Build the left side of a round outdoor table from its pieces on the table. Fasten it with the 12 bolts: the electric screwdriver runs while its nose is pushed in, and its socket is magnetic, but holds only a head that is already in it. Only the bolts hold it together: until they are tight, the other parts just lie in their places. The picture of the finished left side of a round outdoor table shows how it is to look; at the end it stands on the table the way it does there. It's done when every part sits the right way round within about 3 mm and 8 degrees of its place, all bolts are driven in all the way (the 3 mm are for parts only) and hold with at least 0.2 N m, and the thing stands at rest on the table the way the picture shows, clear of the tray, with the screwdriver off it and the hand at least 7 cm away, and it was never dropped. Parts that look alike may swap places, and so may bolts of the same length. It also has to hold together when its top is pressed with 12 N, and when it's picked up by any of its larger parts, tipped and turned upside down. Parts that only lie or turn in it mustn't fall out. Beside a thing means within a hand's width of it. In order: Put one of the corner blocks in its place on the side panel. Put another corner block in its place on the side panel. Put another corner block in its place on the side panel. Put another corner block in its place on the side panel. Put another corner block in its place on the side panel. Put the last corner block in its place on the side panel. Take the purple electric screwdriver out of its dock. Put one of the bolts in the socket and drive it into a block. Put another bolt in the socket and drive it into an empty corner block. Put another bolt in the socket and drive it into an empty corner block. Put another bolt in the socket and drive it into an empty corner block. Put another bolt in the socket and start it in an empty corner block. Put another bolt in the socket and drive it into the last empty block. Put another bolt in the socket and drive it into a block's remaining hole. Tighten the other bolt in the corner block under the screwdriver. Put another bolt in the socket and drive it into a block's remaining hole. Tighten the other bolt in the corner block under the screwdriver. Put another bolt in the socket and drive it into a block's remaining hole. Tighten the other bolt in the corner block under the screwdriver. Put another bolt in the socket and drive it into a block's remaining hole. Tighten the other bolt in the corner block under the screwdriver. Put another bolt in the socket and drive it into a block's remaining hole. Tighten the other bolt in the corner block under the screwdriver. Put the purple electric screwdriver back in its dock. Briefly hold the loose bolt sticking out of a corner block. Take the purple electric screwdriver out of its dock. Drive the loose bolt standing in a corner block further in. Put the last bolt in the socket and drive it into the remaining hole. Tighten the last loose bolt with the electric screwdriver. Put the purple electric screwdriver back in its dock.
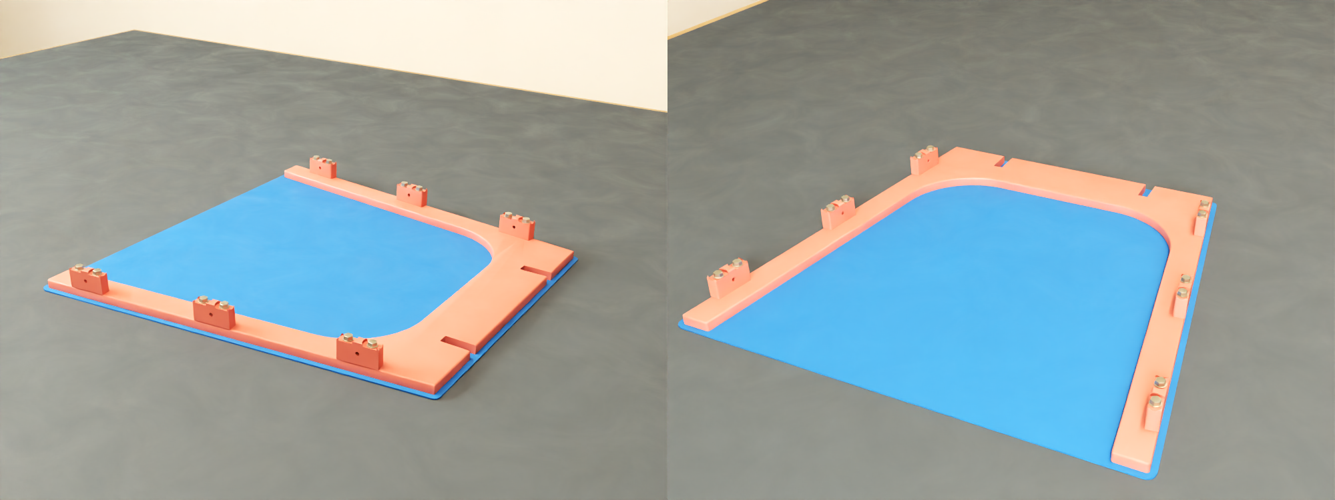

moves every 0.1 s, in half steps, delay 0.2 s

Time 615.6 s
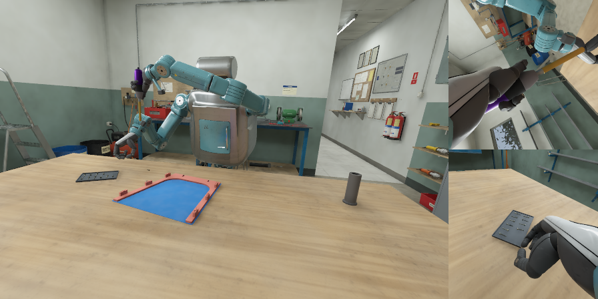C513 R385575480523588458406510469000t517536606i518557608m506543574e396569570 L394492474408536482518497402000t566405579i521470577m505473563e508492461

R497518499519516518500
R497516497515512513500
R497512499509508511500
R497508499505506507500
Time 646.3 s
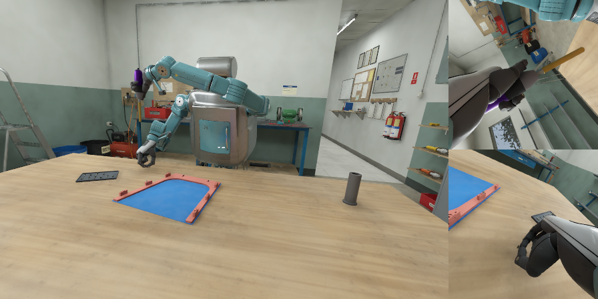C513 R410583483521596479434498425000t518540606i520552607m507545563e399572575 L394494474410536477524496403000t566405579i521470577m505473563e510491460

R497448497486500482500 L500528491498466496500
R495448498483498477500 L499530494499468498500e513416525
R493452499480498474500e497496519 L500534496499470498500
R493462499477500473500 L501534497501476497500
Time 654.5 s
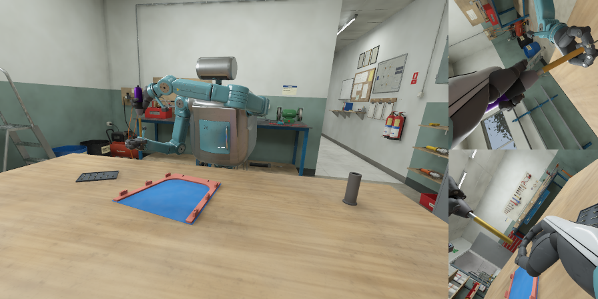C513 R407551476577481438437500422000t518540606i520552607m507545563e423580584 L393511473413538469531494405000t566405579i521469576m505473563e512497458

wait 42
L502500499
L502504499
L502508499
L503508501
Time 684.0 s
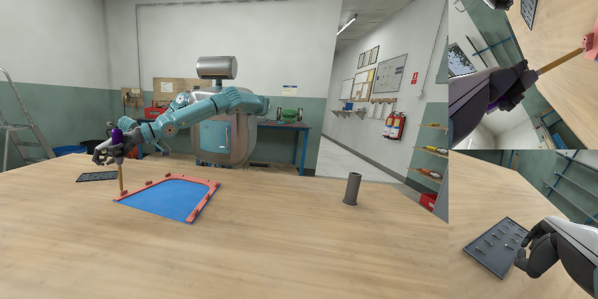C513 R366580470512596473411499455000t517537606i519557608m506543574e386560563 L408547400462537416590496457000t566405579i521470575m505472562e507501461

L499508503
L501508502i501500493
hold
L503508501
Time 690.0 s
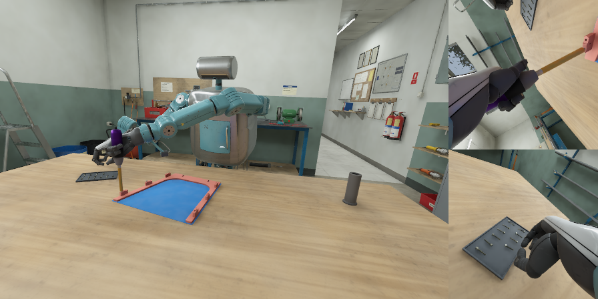C513 R366580470512596473411499455000t517537606i519557608m506543574e386560563 L407547400462538416590496457000t566404579i521470575m505473562e506502461

L504504498502500504500
L515504494506500513500
L524508489511500519500
L531510486514500527500
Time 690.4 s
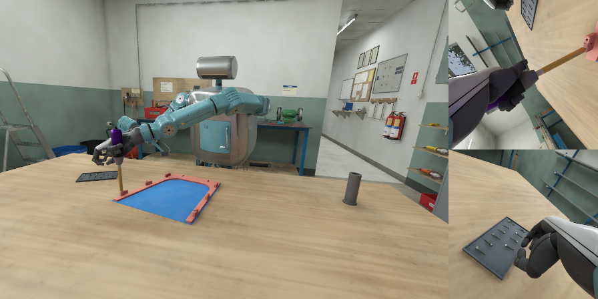C513 R366580470512596473411499455000t517537606i519557608m506543574e386560563 L408547400461538416590499457000t566404579i521470575m505473562e509503459

L532512484516502530500
L534514483516502530500
L535514480514498527500
L523508488507498516500
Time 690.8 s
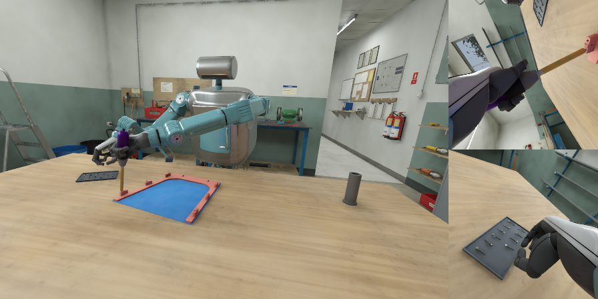C513 R366580470512596473411499455000t517537606i519557608m506543574e386560563 L414548397453538420588520458000t566405579i521470575m505473562e521521455

L504500500500500504500
L491488509496500495500
L484480509493500490500
L481476506493500490500
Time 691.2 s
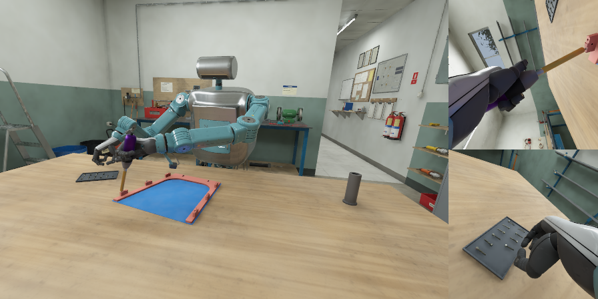C513 R366580470512596474411499455000t517537606i519557608m506543574e386560563 L417549395451538422587529459000t566405579i521470575m505473562e524525455

L482478504495500489500
L490486502
hold
hold
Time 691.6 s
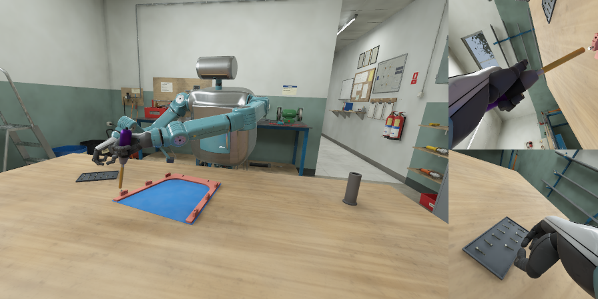C513 R366580470512596474411499455000t517537606i519557608m506543574e386560563 L413544396453538420588521458000t566405579i521470575m505472562e520514455

L500498500500500500500
hold
hold
hold
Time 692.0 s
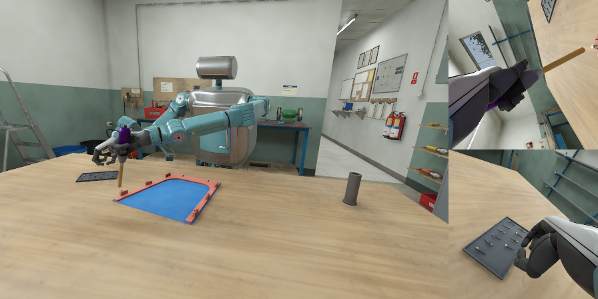C513 R366580470512596474411499455000t517537606i519557608m506543574e386560563 L413544396453537420588520458000t566405579i521470575m505472562e520513455

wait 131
R501500497
R501504493500496500500
R502510486500494500500
R504516479500490500500
R505518476500488500500
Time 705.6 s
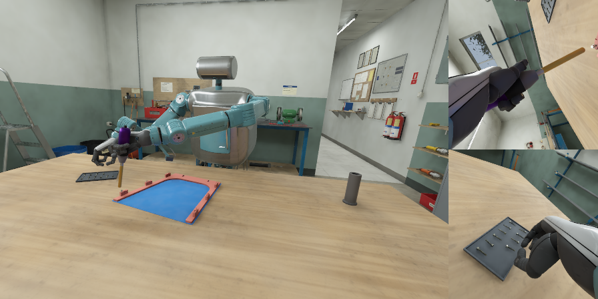C513 R366581468513596474412499453000t517537606i519557608m506543574e386560562 L413544396453537420588520458000t566405579i521470575m505472562e520513455

R504520479498492501500
R502520486498494501500
R501516493
R499510498
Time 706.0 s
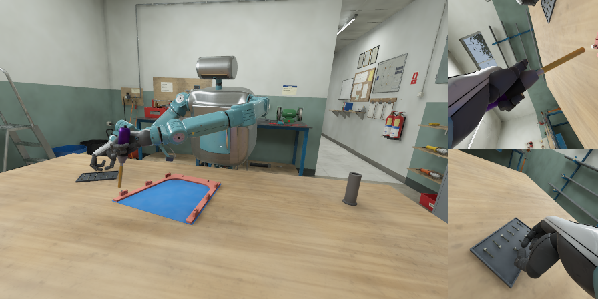C513 R367585464514596475415498447000t517537606i519557608m506543574e387560560 L413544396453537420588520458000t566405579i521470575m505472562e520513455

hold
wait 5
R500502500
R501506502
R501508502
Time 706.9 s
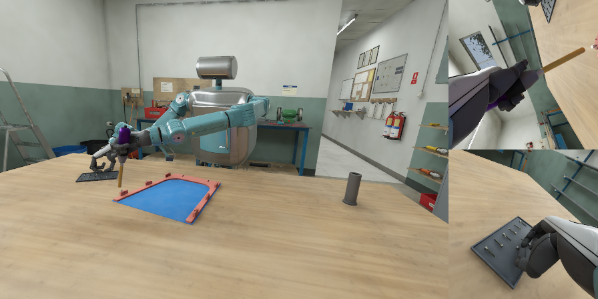C513 R367587464514596474415498447000t517537606i519557608m506543574e387561560 L413544396453537420588520458000t566405579i521470575m505472562e520513455

R500508500
R500508500
R500508500
R500500500
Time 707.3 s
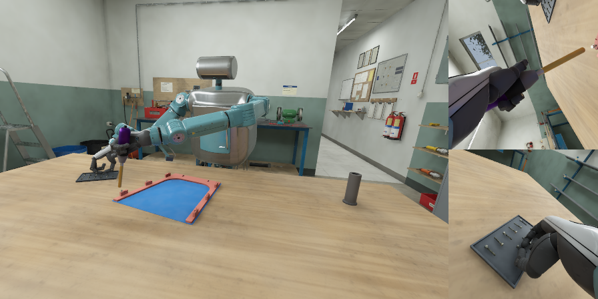C513 R367588463514596474415498447000t517537606i519557608m506543574e388561560 L413544396453537420588520458000t566405579i521470575m505472562e520513455

hold
hold
R501500502
hold
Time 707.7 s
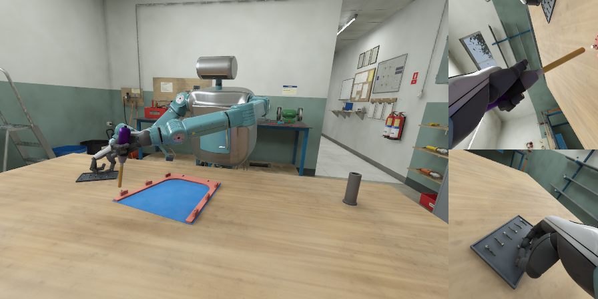C513 R367588463514596474415498447000t517537606i519557608m506543574e388561560 L413544396453537420588520458000t566405579i521470575m505472562e520513455

hold
hold
Rt500503500i500497500
Rt500504500i500495500
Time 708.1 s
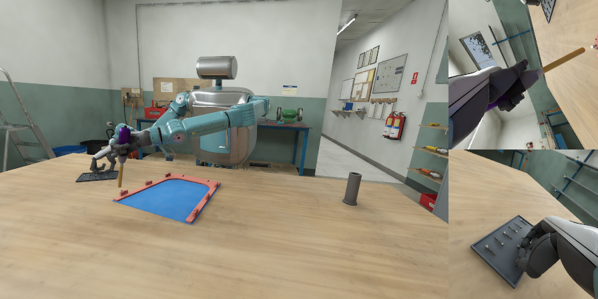C513 R367588464514596474415498447000t517537606i519557608m506543574e388561560 L413544396453537420588520458000t566405579i521470575m505472562e520513455

hold
Rt500503500i500496500
R500502500t500503500
R500502500t500500499i500499499
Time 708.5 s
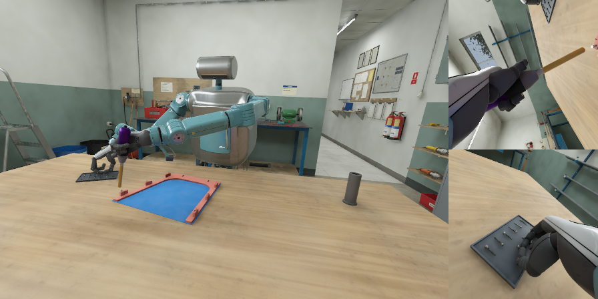C513 R367588464514596474415498447000t518540606i519553608m506543574e388561560 L413544396453537420588520458000t566405579i521470575m505472562e520513455

R500504500t501502498i501497498m500501498
Rt501504496i501495496m500500497
Rt501505497i501495497m500500497
Rm500500497
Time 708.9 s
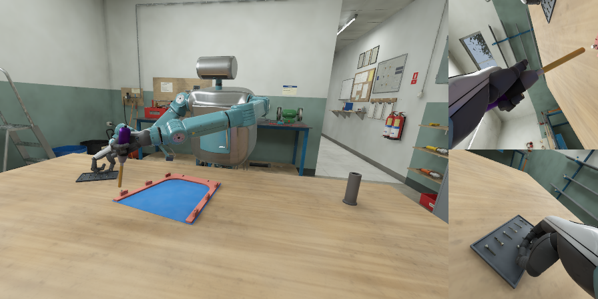C513 R367588464514596474415498447000t518540606i519553608m506544573e388561560 L413544397453537420588520458000t566405579i521470575m505472562e520513455

Rm500500497
Rm500500497
Rm500500497
Rm500500497e521516493
Rm500500497
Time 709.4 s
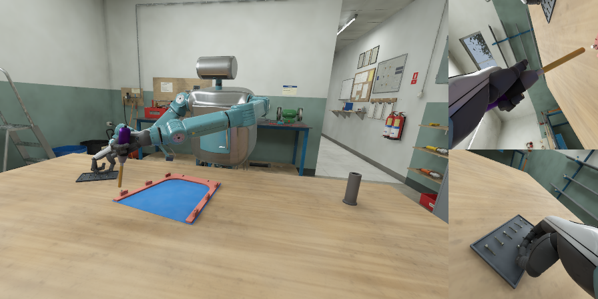C513 R367588464514596474415498447000t518540605i519553607m507543568e388561560 L413544397453537420588520458000t566405579i521470575m505472562e520513455

Rm500500497
R500500500
R500496500m500501498
R500492500
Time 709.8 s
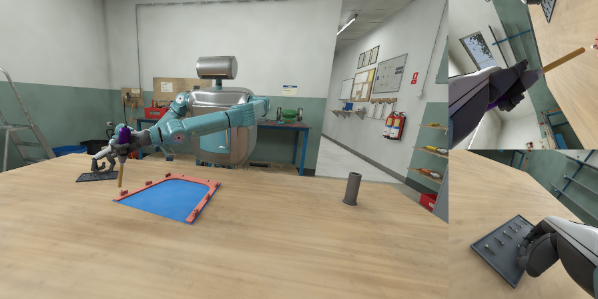C513 R367588464514596474415498447000t518540606i519552607m507544564e390563559 L413544396453537420588520458000t566405579i521470575m505472562e520513455

R500488500m500501499
R498486501
R498486501
R500488500
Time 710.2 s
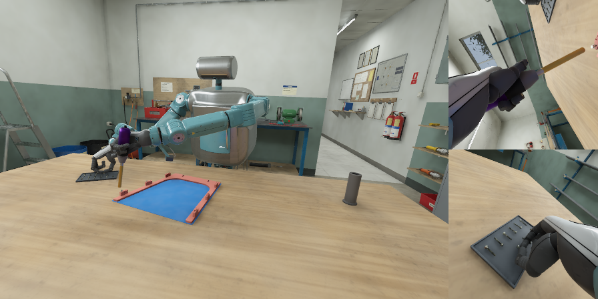C513 R367587464514596474415498447000t518540606i519552607m507545563e390563559 L413544396453537420588520458000t566405579i521470575m505472562e520513455

hold
hold
hold
hold
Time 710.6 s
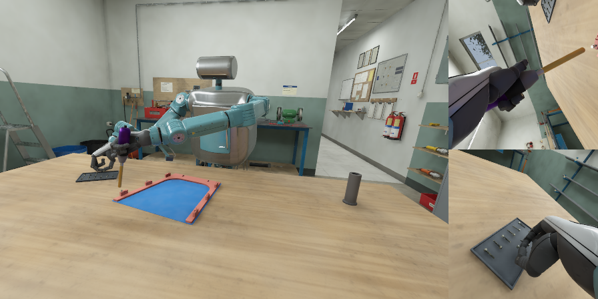C513 R367585464514596474415498447000t518540606i519552607m507545563e390562559 L413544396453537420588520458000t566405579i521470575m505472562e520513455

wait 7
R500494500 L501488502
R500486500 L501476502
R502474504497500497500 L499458507
R507466506493498494500 L498444514499502498500
R515458509488496488500 L495426524499506498500
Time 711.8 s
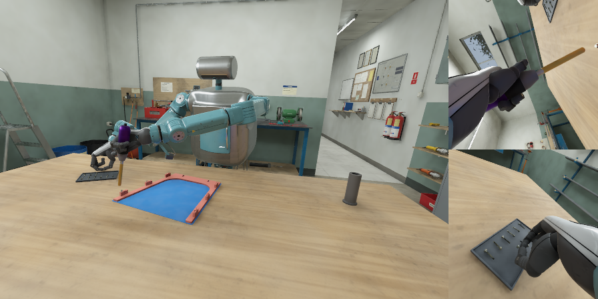C513 R367583464515595474415498447000t518540606i519552607m507545563e389562559 L413541397453537420588520458000t566405579i521470575m505472562e520507454

R522452510484496483500 L495418533501508497500
R527454512480494480500 L492420545500508496500
R530458513475494478500 L487430558498510495500
R530466513474494476500 L482448569495514493500
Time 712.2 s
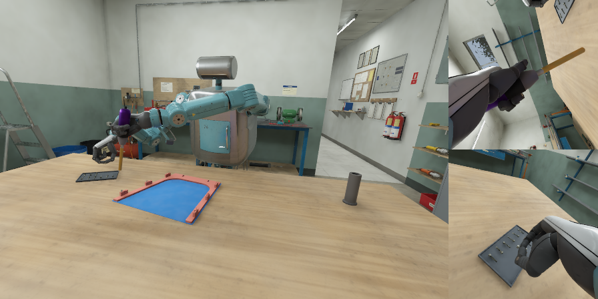C513 R371573465524591465417501445000t518540606i519552607m507545563e389562562 L412525403450537422587519454000t566405579i521470575m505472562e521490455

R532476512473492475500 L480466579495516493500
R532486512473492475500 L479482586497518493500
R531494515473494475500 L478490593497520493500
R530498513474494476500 L477494596495520493500e490472517
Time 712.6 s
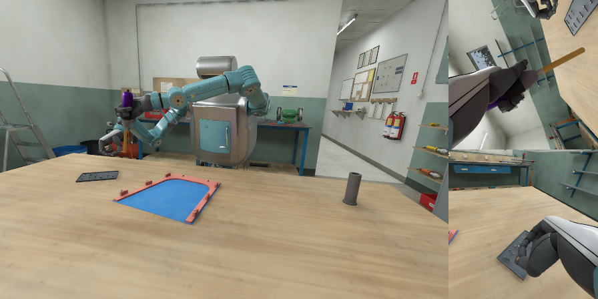C513 R378566467541576451420504440000t518540606i519552607m507545563e392566569 L408516418444536426582514444000t566405579i521470575m505472562e520477460

R530500513474492476500 L477492596495520493500
R530498513472492475500 L478484593495520493500
R530494513472494475500 L478476593495518493500
R532488512474494476500t500505498 L479470590495518493500
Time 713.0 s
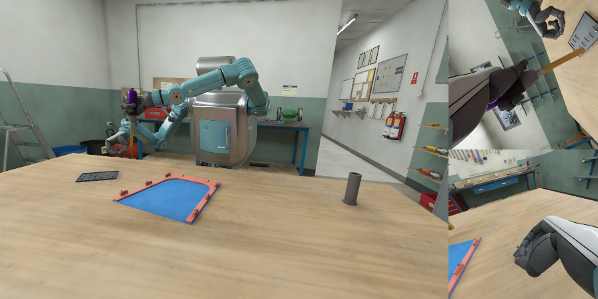C513 R386565470556557440425506435000t518540606i519552607m507545563e400571577 L403514439435536433574507433000t566405579i521470575m505472562e517471465

R532486512474494476500 L479466586497518493500
R531484510474494476500 L481470576497518493500
R531482510473492475500 L484480568497514493500
R533482510473492475500 L488492551498510495500
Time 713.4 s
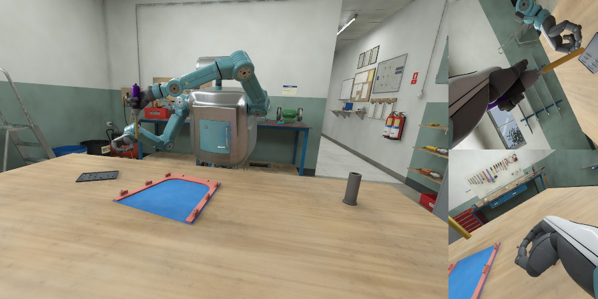C513 R393561472567533434429505430000t518540606i519552608m507545563e408575582 L398508458428536441564501423000t566405579i521470575m505472562e514464471

R533484511474494476500 L492500536498508496500
R533482511474494476500 L496506519499506498500
R533480510474492476500 L500508509
R527482508475494478500
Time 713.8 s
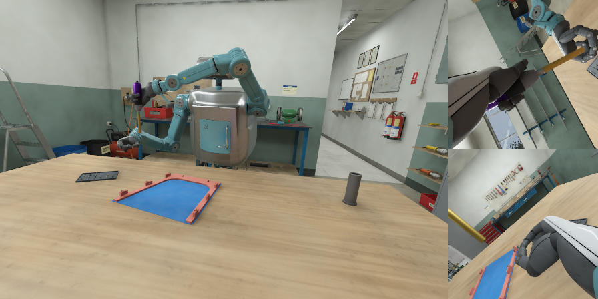C513 R400556474574507433433504426000t518540606i519552608m507545563e416578584 L395507468425537445558497419000t566405579i521470575m505472562e512462474

R523486507479494483500e528504503 L500502500
R518490505485496487500e510500509
R512494503491498491500
R507498501496498495500e502500504
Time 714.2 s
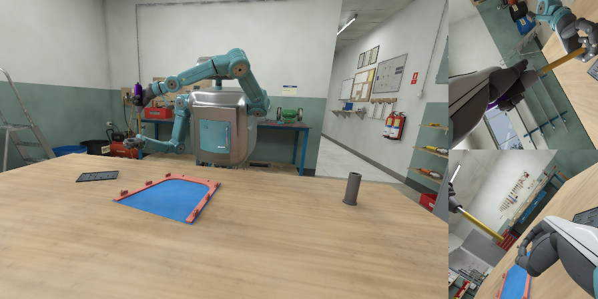C513 R406552476576486437437500423000t518540606i519552608m507545563e422579584 L395508469425537446558497418000t566405579i521470575m505472562e512463474

hold
hold
hold
hold
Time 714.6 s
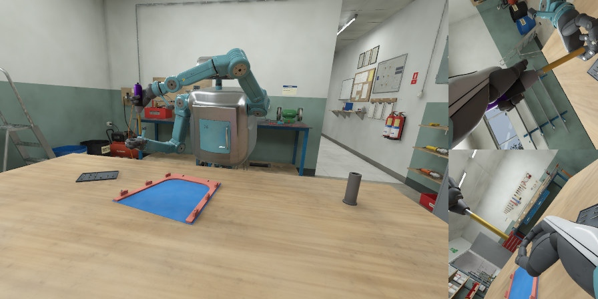C513 R407551476576481438437500422000t518540606i519552608m507545563e422579585 L395508469425537446558497418000t566405579i521470575m505472562e512463474

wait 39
L501498502
L498498505500508500500
L497500508500516500500
L497504508502524499500
L498504510502530499500e510604439
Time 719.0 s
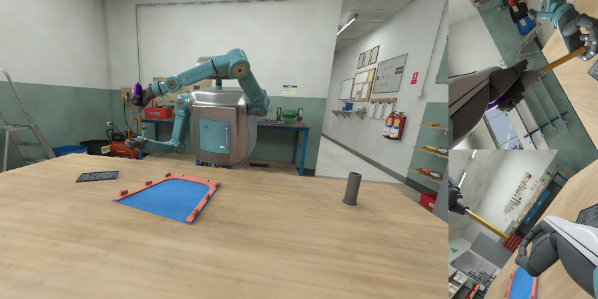C513 R407551476577481438437500422000t518540606i519552608m507545563e422579585 L395508470423537448555497416000t566405579i521470575m505472562e513467469

L499504507500530500500
L498502510500528500500
L499504507500518500500
L499508503
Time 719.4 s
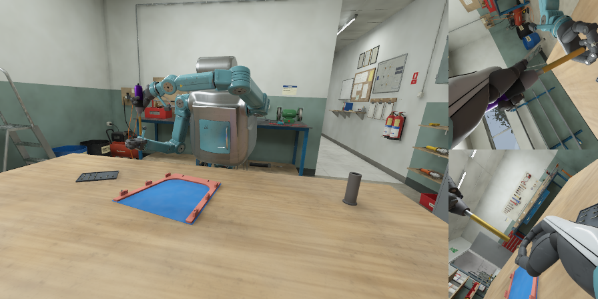C513 R407551476577481438437500422000t518540606i519552608m507545563e422579585 L394509472414537465536497407000t566405579i521470575m505472562e513487459

L498506501502502499500
L499504503
hold
hold
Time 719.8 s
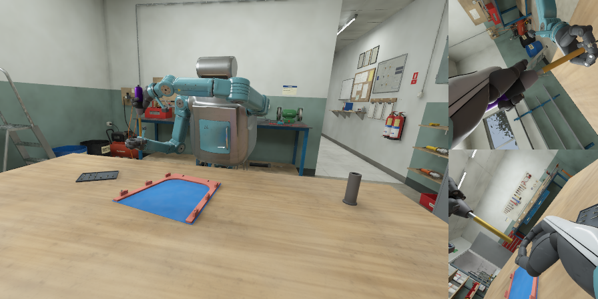C513 R407551476577481438437500422000t518540606i519552608m507545563e422579585 L393510473412537470531497405000t566405579i521470575m505472562e513491459

hold
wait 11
Rt501505497
hold
hold
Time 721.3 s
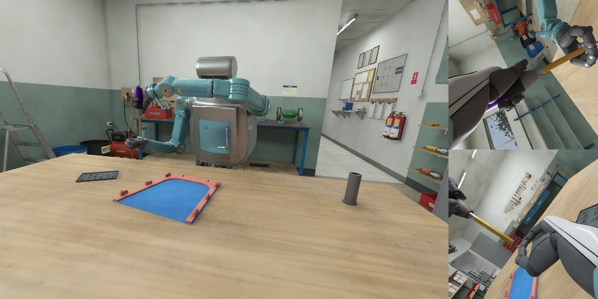C513 R407551476577481438437500422000t518540606i519552608m507545563e422579585 L393511473412537470531498405000t566405579i521470575m505472562e513491459

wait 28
L502500499
L504502498
L505506498
L504506498
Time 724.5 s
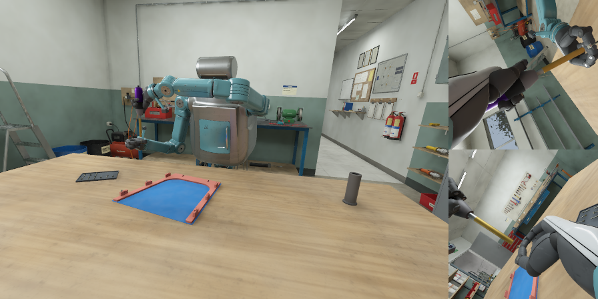C513 R407551476577481438437500422000t518540606i519552608m507545563e422579585 L394511473412537470531498405000t566405579i521470575m505472562e513491459

L502506499
L501504502
L501504502
L500504500
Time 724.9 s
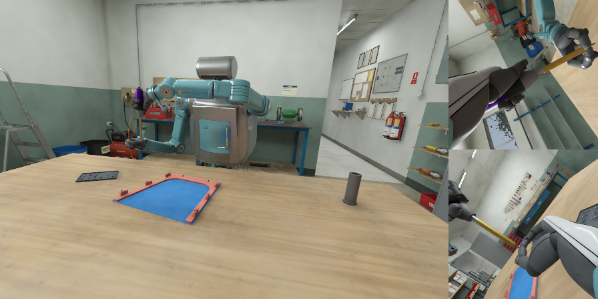C513 R407551476577481438437500422000t518540606i519552608m507545563e422579585 L394513473412537470531498405000t566405579i521470575m505472562e513492458

hold
L500500500
hold
L500500500
L498502501
hold
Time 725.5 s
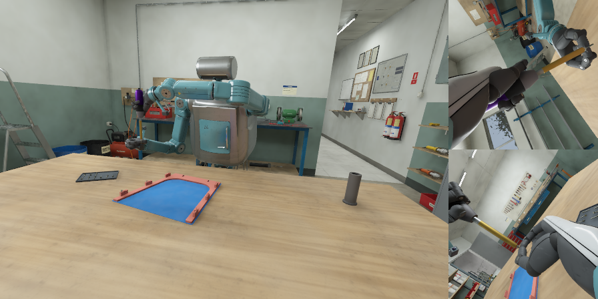C513 R407551476577481438437500422000t518540606i519552608m507545563e422579585 L394513473412537470531498405000t566405579i521470575m505472562e513493458

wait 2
L500500500
hold
L501502502
hold
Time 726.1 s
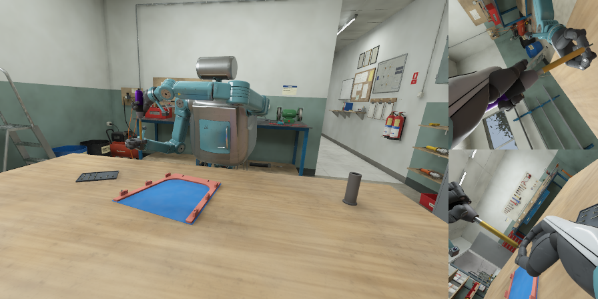C513 R407551476577481438437500422000t518540606i519552608m507545563e422579585 L393514473412537470531498405000t566405579i521470575m505472562e513493458

L501500502
hold
hold
hold
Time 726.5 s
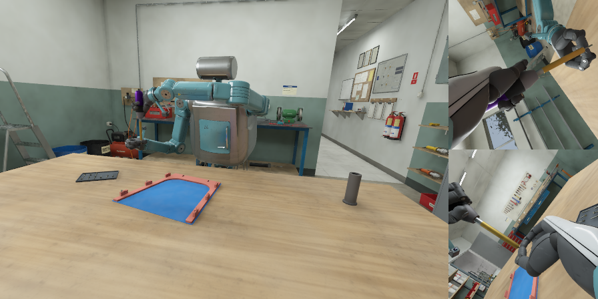C513 R407551476577481438437500422000t518540606i519552608m507545563e422579585 L394514473412537470531497405000t566405579i521470575m505472562e513493458

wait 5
L500498500
L500496500
hold
L500494500
R500500500t500505497
hold
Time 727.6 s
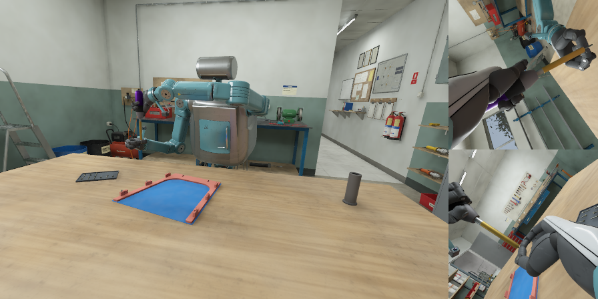C513 R407551476577481438437500422000t518540606i519552608m507545563e422579585 L393514473412537470531497405000t566405579i521470575m505472562e513493458

L500498500
hold
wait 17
Rt500503498i501497498
Rt500501499i500499499
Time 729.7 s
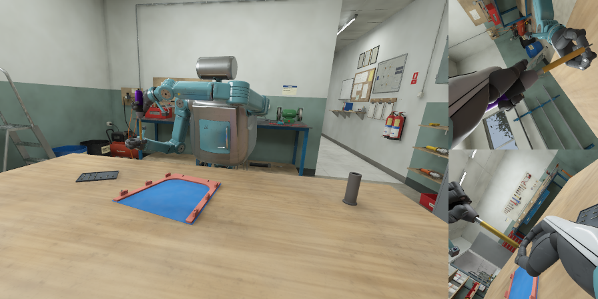C513 R407551476577481438437500422000t518540606i519552608m507545563e422579585 L393514473412537470531497405000t566405579i521470575m505472562e513493458

Rt500499500i500501500
Rt500498500i500502500
Rt500497500i500502500
Rt500497500i499503500
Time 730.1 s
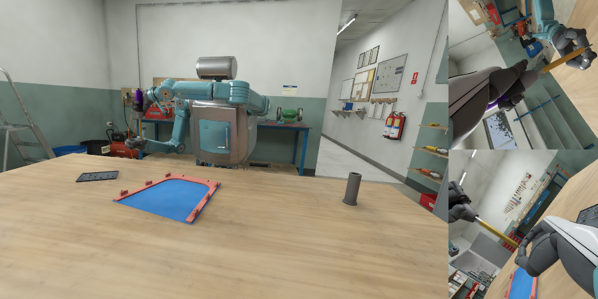C513 R407551476577481438437500422000t518539606i519553607m507545563e422579585 L393514473412537470531498405000t566405579i521470575m505472562e513493458

R500500500t500494500i499507500m500499503
Rm500499507
Rm500499508
Rm500500506
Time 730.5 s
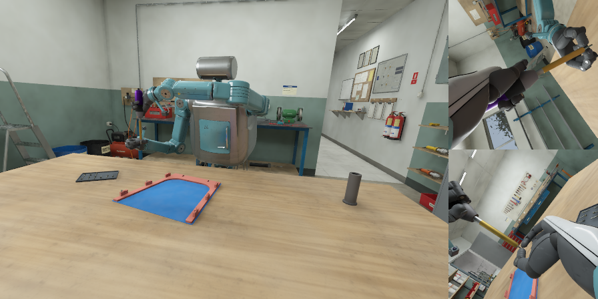C513 R407551476577481438437500422003t518534606i518560607m507544566e422579585 L393514473412537470531498405000t566405579i521470575m505472562e513493458

Ri500501500m500500505
L500496500
L500492500
R501500502 L500486500
